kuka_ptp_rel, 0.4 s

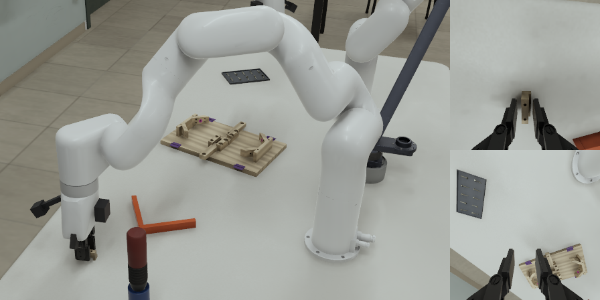R joints -2 -36 4 149 3 68 130, 351 -316 229, 0 0 -100, -77 64 0, 33. L joints 14 37 -38 109 32 44 -38, 570 527 34, 1 0 -100, 8 -100 0, 24. Camera 65 1464 896, 19 -84 -51, -97 -24 4

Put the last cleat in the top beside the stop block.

L: GRIP(0.4)
